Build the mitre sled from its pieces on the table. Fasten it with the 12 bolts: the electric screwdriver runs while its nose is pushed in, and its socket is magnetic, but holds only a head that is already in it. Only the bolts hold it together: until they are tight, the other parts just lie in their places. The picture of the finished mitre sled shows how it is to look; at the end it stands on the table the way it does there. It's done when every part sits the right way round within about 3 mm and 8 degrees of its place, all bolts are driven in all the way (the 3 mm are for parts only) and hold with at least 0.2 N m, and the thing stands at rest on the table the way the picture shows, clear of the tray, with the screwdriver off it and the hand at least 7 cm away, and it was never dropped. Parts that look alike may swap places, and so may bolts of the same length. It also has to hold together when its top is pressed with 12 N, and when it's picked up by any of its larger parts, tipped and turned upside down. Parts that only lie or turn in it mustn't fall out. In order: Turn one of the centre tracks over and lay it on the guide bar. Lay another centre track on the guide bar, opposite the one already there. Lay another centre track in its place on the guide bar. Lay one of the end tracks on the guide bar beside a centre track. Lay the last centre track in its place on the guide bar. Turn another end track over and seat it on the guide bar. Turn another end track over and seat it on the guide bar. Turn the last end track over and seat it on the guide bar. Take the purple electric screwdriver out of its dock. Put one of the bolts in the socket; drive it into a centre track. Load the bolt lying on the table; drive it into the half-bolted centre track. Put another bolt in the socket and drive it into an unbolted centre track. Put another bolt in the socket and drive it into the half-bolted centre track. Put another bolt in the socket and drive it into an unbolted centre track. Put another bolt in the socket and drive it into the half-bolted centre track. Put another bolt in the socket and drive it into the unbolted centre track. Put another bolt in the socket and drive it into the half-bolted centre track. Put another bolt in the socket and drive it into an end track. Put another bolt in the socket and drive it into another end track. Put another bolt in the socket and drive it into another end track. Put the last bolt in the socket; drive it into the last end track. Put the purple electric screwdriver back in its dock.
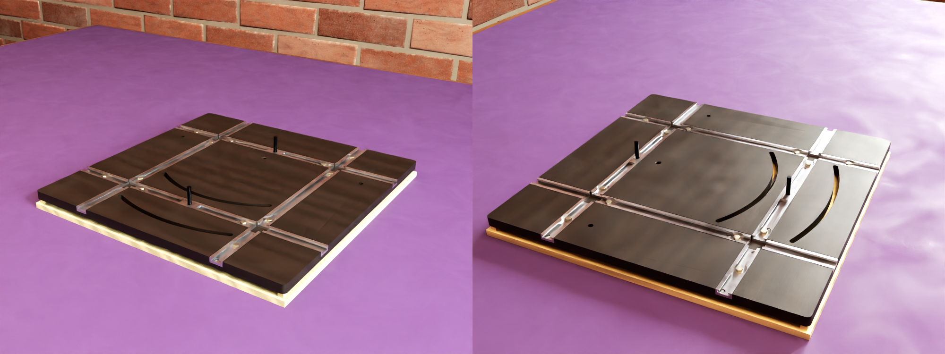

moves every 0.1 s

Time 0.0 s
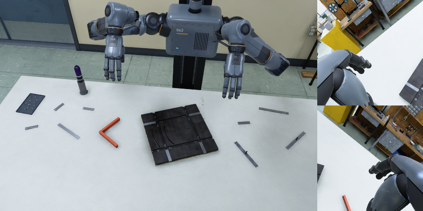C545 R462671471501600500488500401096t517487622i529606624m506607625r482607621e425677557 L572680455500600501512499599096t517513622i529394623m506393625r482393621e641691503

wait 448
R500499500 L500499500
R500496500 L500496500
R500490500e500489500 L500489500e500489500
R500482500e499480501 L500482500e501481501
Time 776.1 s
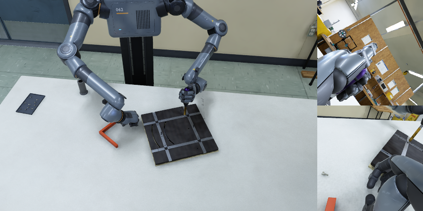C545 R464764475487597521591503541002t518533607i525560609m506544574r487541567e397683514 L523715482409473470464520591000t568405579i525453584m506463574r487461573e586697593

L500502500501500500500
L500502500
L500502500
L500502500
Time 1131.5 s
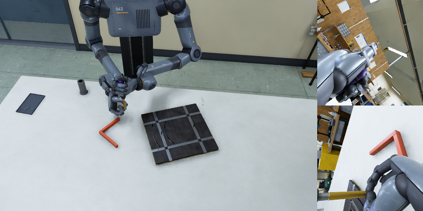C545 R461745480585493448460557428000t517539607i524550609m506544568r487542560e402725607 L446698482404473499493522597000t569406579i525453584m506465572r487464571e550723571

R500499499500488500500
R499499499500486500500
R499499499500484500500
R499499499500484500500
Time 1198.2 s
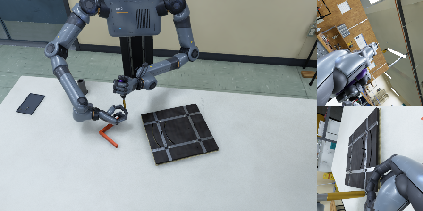C545 R461744481578493563555557439000t517540607i524550609m506544568r487541560e372697539 L447697482404471499492522597000t569406579i525454584m506465571r487463571e547724574

hold
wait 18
L500501500
Rt501504498
hold
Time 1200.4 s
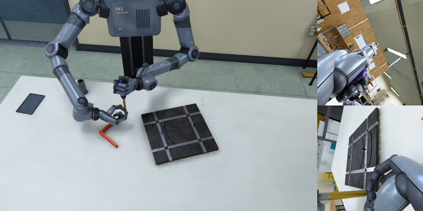C545 R461744481578493563555557439000t517540607i524550609m506544568r487541560e372697539 L447698482404471499492522597000t569406579i525454584m506465571r487463571e547724574

L501500501
Rt501503499
L500501501
L499501501
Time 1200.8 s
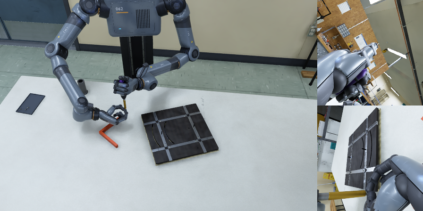C545 R461744481578493563555557439000t517540607i524550609m506544568r487541560e372697539 L447698482404471499492522597000t569406579i525454584m506465571r487463571e547724574

L498500501
L498500500
L499500499
L501499498
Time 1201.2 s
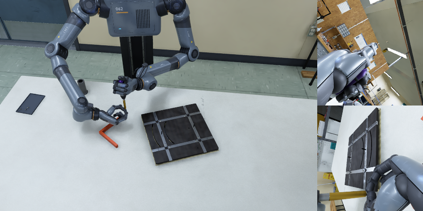C545 R461744481578493563555557439000t517540607i524550609m506544568r487541560e372697539 L446698482404472499493522597000t569406579i525454584m506465571r487463571e547724574

L502499499
L502500500
Ri500496497 L502500501
L501500502
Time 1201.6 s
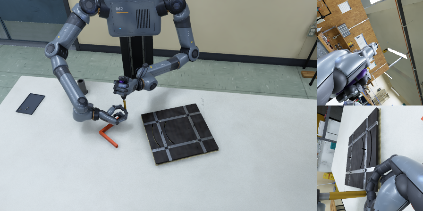C545 R461744481578493563555557439000t517540607i524551609m506544568r487541560e372697539 L447698482404471499492522597000t569406579i525454584m506465571r487463571e547724574

L500499502
L499499501
L498500501
L499500500
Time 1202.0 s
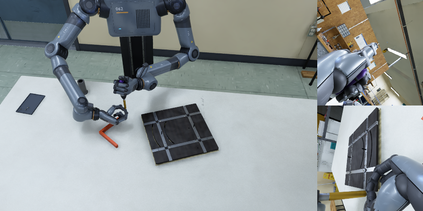C545 R461744481578493563555557439000t517540607i524551609m506544568r487541560e372697539 L447698482404472499492522597000t569406579i525454584m506465571r487463571e547724574

hold
hold
L501499500
hold
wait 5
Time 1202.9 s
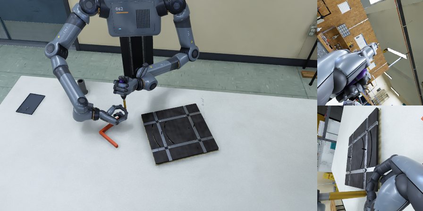C545 R461744481578493563555557439000t517540607i524551609m506544568r487541560e372697539 L447698482404471499492522597000t569406579i525454584m506465571r487463571e547724574

Le507496494
hold
hold
hold
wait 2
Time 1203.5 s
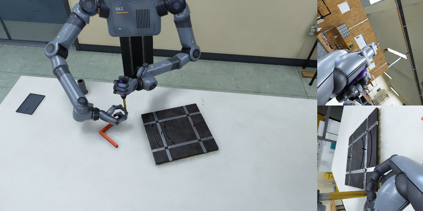C545 R461744481578493563555557439000t517540607i524551609m506544568r487541560e372697539 L447698482404471499492522597000t569406579i525454584m506465571r487463571e549723573

hold
L500499500
L500498500
L500495501
L500492501
L500491500
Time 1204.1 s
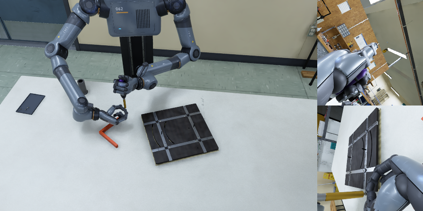C545 R461744481578493563555557439000t517540607i524550609m506544568r487541560e372697539 L447696482404471499493522597000t569406579i525454584m506465571r487463571e549723573

L500493500
L500495501
hold
hold
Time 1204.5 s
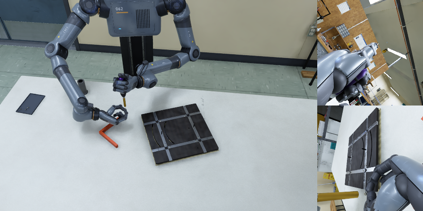C545 R461744481578493563555557439000t517540607i524550609m506544568r487541560e372697539 L447694482404471499492522597000t569406579i525454584m506465571r487463571e548724573

L500499500
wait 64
L500501500
L500502501
L500503501
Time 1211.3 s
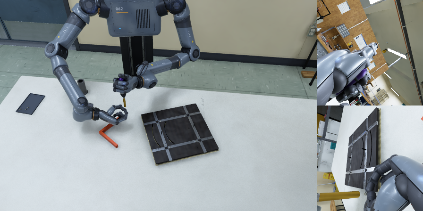C545 R461744481578493563555557439000t517540607i524550609m506544568r487541560e372697539 L447695482404471499492522597000t569406579i525454584m506465571r487463571e548724573

L500504501499500500500
L500504500
L500503500
L500502500
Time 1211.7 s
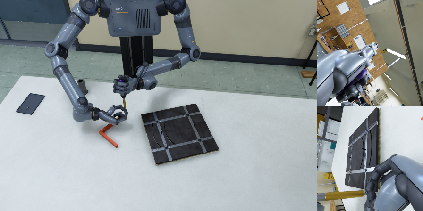C545 R461744481578493563555557439000t517540607i524550609m506544568r487541560e372697539 L447697482404471499492523597000t569406579i525454584m506465571r487463571e549723573

L500501500
hold
L500500501
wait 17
L500500500
L500501500
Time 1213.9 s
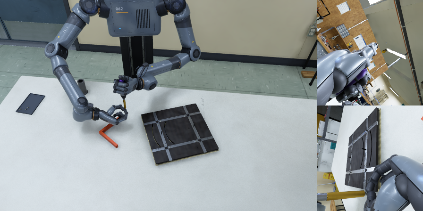C545 R461744481578493563555557439000t517540607i524550609m506544568r487541560e372697539 L447697482404471499492523597000t569406579i525454584m506465571r487463571e549723573

L500501500
L500501500
L501500501
hold
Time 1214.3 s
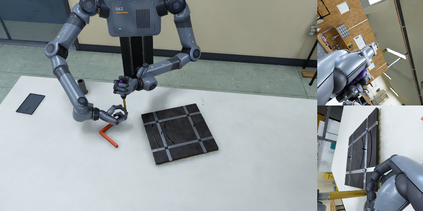C545 R461744481578493563555557439000t517540607i524551609m506544568r487541560e372697539 L447698482404471499492523597000t569406579i525454584m506465571r487463571e549723573

L500500501
L498500501
L498500500
Ri500496498 L499500499
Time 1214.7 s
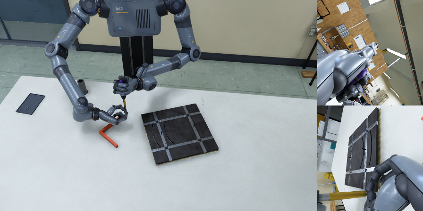C545 R461744481578493563555557439000t517540607i524550609m506544568r487541560e372697539 L447698482404471499492523597000t569406579i525454584m506465571r487463571e549723573

L500499499
L501499499
L502500500
Rt501504498 L502500501
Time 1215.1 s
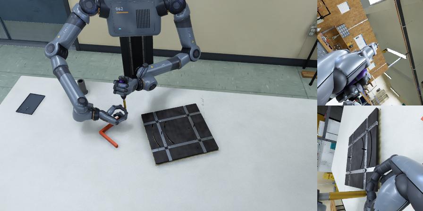C545 R461744481578493563555557439000t517540608i524550609m506544568r487541560e372697539 L447698482404471499492522597000t569406579i525454584m506465571r487463571e549723572

hold
L500499502
hold
L499500501
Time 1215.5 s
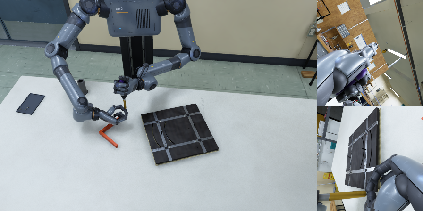C545 R462744481578493563555557439000t517540608i524550609m506544568r487541560e372697539 L447698482404471499492523597000t569406579i525454584m506465571r487463571e549723573

L499500500
L499499499
L500499499
hold
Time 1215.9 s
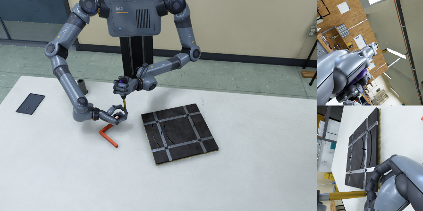C545 R461744481578493563555557439000t517540607i524550609m506544568r487541560e372697539 L447698482404471499492523597000t569406579i525454584m506465571r487463571e549723573

hold
L500500501
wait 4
Le504497496
hold
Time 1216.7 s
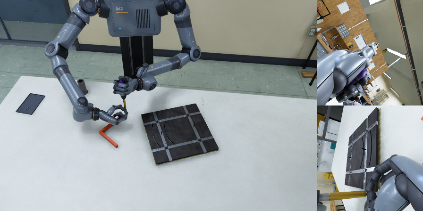C545 R461744481578493563555557439000t517540607i524550609m506544568r487541560e372697539 L447698482404471499492523597000t569406579i525454584m506465571r487463571e550723572

hold
hold
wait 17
R500499501500502500500
R499499501500506500500
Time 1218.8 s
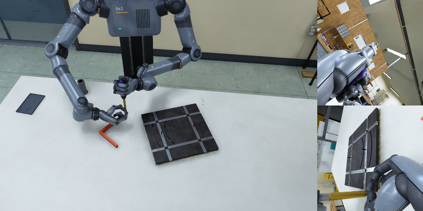C545 R462744481578493562554557438000t517540607i524550609m506544568r487541560e371697539 L447698482404471499492523597000t569406579i525454584m506465571r487463571e550723572

R499499501500510500500
R499499502500513500500
R499499502500515500500i500495497
R499499502500516500500
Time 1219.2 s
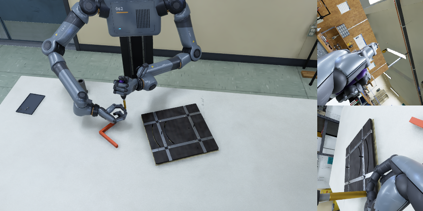C545 R461744481588493546542557429000t517540607i524550609m506544568r487541560e365697546 L447698482404471499492523597000t569406579i525454584m506465571r487463571e550723572

R500500501500516500500
R500500502500517500500e487495515 L500499500
R500499502500517500500m500500499
R499500502500516500500
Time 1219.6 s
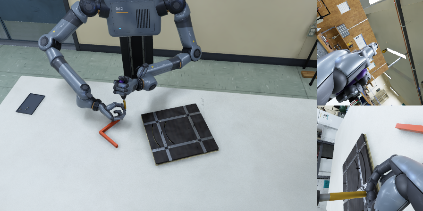C545 R462744481597493523523557421000t517540607i524550609m506544568r487541560e359695553 L447698482404471499492523597000t569406579i525454584m506465571r487463571e550722572

R500500503500516500500
R500500503500517500500
R500500503500517500500
R500500502500517500500
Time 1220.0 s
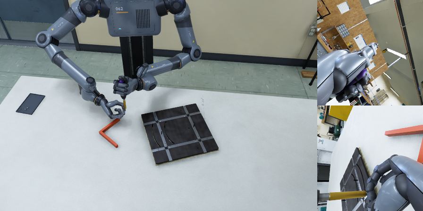C545 R461744481600493498502557418000t517540607i524550609m506544567r487541560e356692557 L447698482404471499492523597000t569406579i525454584m506465571r487463571e550723572

R501499502500517500500 L501500500
R501499502500517500500
R501500501500516500500
R501500501500516500500e505512507
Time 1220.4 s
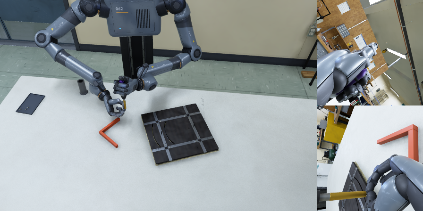C545 R461744480596493473481557420000t517540607i524550609m506544567r487541560e356691556 L447698482404471499492523597000t569406579i525454584m506465571r487463571e550722572

R501500502500516500500
R500500502500516500500
R500500501500514500500
R501499501499511499500
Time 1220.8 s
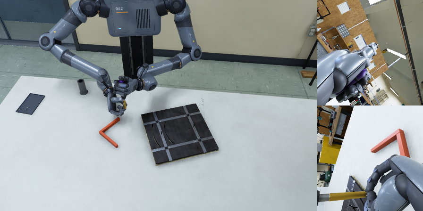C545 R461745480587494451463557426000t517540607i524550609m506544567r487541560e359697560 L447698482404471499492523597000t569406579i525454584m506465571r487463571e550722572

R501499501499507499500
R500499500500503500500
R500500500 L500500501
hold
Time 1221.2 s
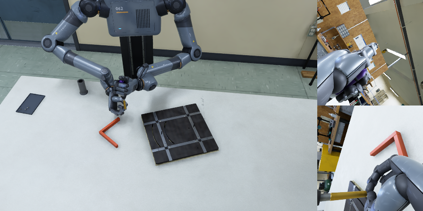C545 R461744480584493446459556429000t517540607i524550609m506544567r487541560e360700561 L447698482404471499492523597000t569406579i525454584m506465571r487463571e550722572

L500500500
hold
hold
L500500500500500499500
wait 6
